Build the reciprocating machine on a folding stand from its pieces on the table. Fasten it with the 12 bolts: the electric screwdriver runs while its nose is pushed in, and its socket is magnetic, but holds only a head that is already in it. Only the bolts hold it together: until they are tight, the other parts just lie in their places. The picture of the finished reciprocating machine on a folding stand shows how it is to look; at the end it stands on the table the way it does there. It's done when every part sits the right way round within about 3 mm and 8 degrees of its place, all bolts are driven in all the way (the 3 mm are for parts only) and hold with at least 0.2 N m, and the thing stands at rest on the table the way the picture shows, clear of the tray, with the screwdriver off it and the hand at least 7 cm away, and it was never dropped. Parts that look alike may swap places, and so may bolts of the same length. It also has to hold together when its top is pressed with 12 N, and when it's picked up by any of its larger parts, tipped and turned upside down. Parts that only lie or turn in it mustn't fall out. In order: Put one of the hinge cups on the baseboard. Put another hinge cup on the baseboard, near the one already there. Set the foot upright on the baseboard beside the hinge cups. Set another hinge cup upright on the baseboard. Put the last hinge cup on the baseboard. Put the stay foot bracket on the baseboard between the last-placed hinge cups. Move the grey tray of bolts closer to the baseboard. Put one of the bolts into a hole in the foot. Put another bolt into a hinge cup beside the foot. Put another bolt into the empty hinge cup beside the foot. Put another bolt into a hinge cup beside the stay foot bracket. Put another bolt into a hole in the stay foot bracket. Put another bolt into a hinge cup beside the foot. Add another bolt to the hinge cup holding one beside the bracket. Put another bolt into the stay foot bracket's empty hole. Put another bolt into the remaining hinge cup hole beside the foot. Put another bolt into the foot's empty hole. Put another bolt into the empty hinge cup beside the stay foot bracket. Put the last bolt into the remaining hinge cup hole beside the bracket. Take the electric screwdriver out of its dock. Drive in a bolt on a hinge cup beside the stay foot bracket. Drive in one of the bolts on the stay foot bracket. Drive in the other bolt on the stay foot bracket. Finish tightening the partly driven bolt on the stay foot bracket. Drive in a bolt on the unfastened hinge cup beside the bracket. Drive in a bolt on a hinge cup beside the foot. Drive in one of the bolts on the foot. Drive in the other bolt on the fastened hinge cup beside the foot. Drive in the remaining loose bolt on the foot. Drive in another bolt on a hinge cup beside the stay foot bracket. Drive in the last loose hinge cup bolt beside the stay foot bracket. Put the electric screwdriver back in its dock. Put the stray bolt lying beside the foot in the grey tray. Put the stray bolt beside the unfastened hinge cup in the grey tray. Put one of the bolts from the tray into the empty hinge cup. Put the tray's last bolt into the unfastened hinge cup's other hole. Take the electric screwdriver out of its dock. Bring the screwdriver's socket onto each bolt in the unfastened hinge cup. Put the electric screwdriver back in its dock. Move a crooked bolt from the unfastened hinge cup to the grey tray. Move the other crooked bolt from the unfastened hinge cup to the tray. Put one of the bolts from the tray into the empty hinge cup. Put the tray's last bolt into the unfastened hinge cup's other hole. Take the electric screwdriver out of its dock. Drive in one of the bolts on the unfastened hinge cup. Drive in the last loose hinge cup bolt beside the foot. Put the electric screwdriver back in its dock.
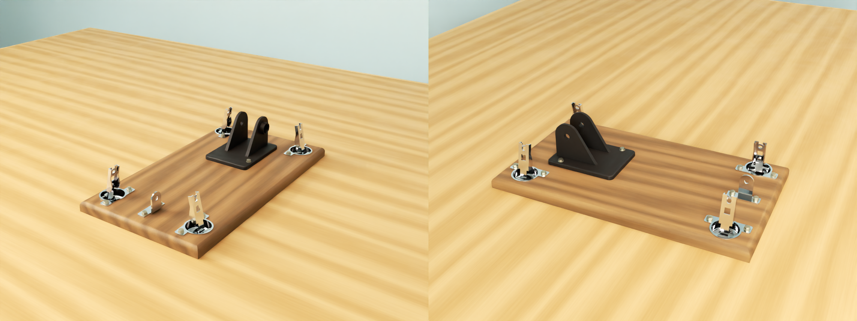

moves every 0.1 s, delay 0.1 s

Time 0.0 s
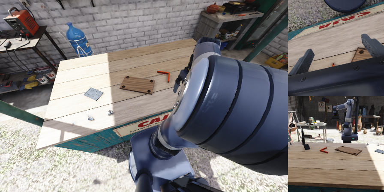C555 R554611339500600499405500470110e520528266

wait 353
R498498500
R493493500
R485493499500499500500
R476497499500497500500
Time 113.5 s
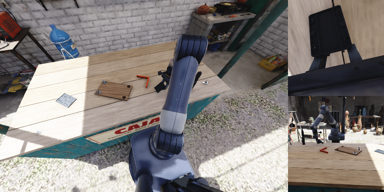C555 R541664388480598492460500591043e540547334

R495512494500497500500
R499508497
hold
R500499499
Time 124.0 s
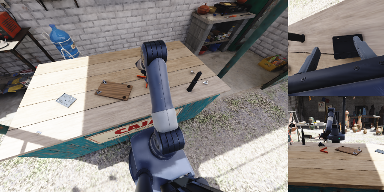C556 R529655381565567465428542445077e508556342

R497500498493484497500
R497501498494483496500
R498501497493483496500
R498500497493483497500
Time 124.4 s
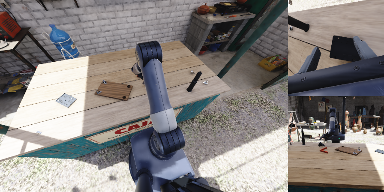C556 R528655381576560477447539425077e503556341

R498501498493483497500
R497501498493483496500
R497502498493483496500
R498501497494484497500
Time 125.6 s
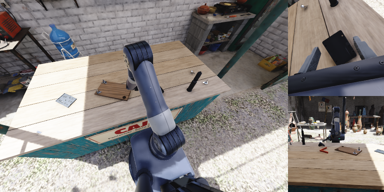C556 R525658379585547524521511403077e493553334

R499505499495485497500
R500505499495488497500
R501505499496491498500
R503507500497494499500
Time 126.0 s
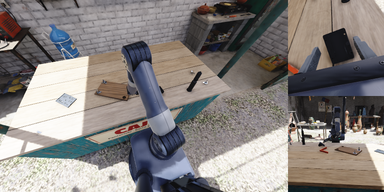C556 R524660378581545538541502409077e491553333

R505508501499497500500
R504505501
R502501500500500500500
hold
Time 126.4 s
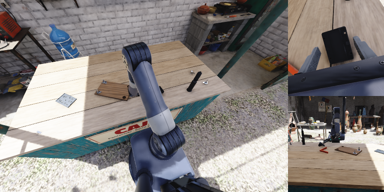C556 R526663379579545540545500411077e491555334

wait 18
R501501500
R503508501
R506515503
R508516504
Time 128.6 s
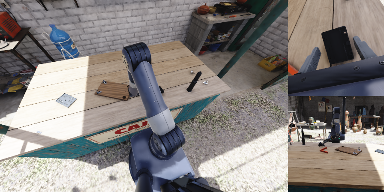C556 R526664379579545540545501411077e491556335

R509513504
R508508503500499500500
R508506502
R506504501
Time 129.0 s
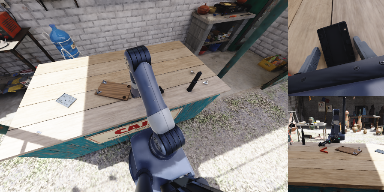C556 R529670381579545541545500411077e492561340

R504502501
hold
R501500500
R501500500500500500460
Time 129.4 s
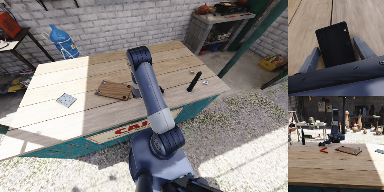C556 R531671382579545541546500411077e493562341

R501500499500500500460
R501499499500500500460
R500499499500500501460
R500499500500500501490
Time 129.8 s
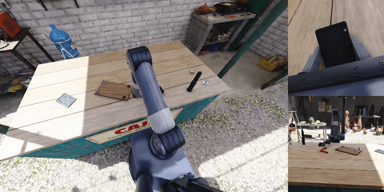C556 R531671382579545541546500411066e493562341

R501499500500500500490
R501500500500500500490
hold
hold
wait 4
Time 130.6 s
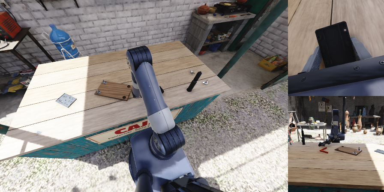C556 R531671382579546541546500411066e493562341

hold
R501499499500500500500
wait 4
R500496500
R500490500
R500484499500500502500
R501480499500501505500
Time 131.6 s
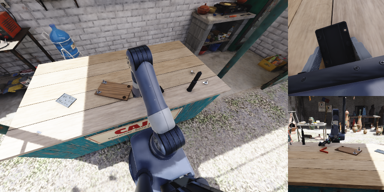C556 R531669382579546541546500411066e493560340

R501480500499502509500
R501484500498503514500
R502487500498504516500
R502489500498504517500
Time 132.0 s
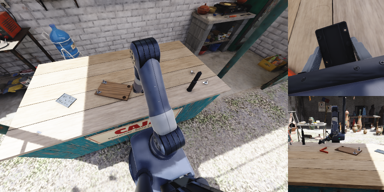C556 R531661382573557538543505410066e500549333

R502491500498503518500
R502492500498503517500
R501493500497503517500
R501495500497503517500
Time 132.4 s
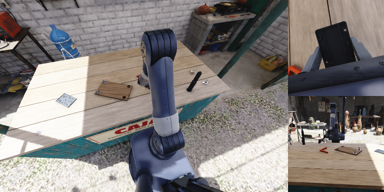C556 R532657382558575532536512407066e510539324

R502495500498504518500
R502495500498504518500
R501495500498503517500
R501496501498503516500
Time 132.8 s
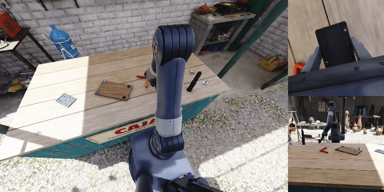C556 R532656382537589526527516405066e518535318

R501497500498503515500
R502497500498503516500
R502498500498503516500
R501499500498503516500
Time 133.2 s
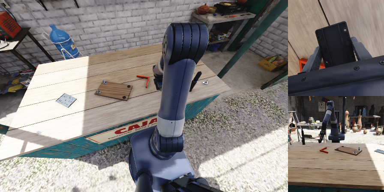C556 R532654382516596522518519403066e525533316

R501499499498504516500
R501499499498504516500
R501499500498503517500
R501500500498503518500
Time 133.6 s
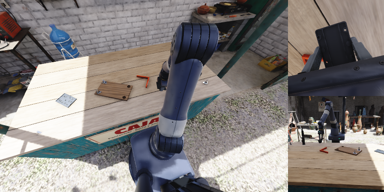C555 R534653381493598519507519402066e531533315

R501500499498503518500
R500500499498503517500
R500501500497504517500
R500502500497504517500
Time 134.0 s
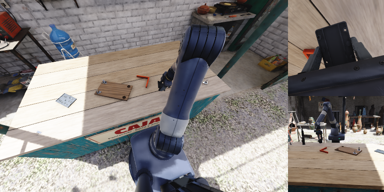C555 R534653381468593517498517401066e538535318

R500502500498503517500
R499502499498503518500
R500503499498504518500
R500503499498504517500
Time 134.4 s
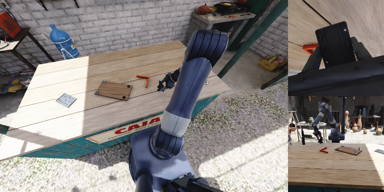C555 R534654381445582516489511401066e546540323

R499504499498503517500
R499505499498503516500
R499506500498503513500
R499508499499502511500
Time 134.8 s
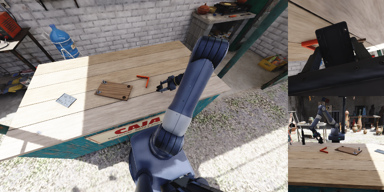C555 R534656381427567517481504402066e555547329

R499509499499501508500
R500510499499501505500
R499509499
hold
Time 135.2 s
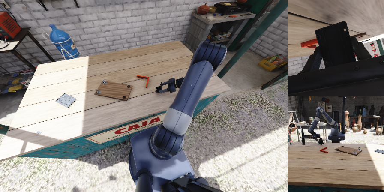C555 R534660381420557517479500402066e560554333

hold
hold
hold
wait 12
R501502500
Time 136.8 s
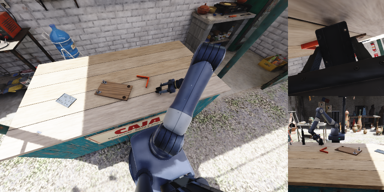C555 R534661381420557517479500402066e560555334

R501504500
R500504500
R500503500
R500503500501500500500
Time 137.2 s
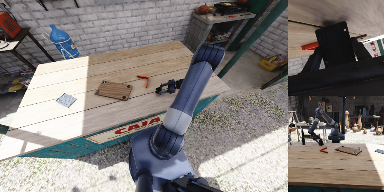C555 R534663381420557517479500402066e561556335

R500503499
R500503499
R500502499
R500502500
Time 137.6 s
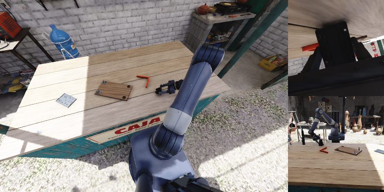C555 R534665381420557518479501402066e561557335

R500503500
R500503499
R500502499
hold
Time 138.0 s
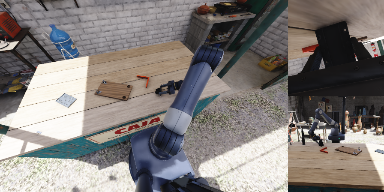C555 R534666381420557518479501402066e562558336

R500502500
R500499500
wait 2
R499500499
hold
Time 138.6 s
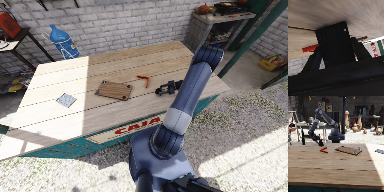C555 R534666381420557518479501402066e562558336

hold
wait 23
R500500500500500500514
R500500500500500500508
hold
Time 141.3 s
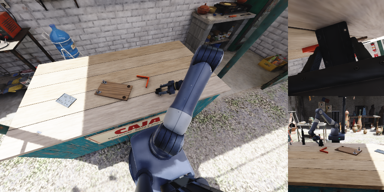C555 R534666381420557518479500402070e562558336

R500499499
R500498499
R501497499
R502496499
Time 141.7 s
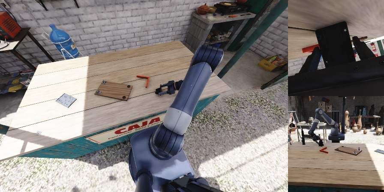C555 R534666381420557518479500402074e561558336

R503494499
R505492498
R506491498
R508489498
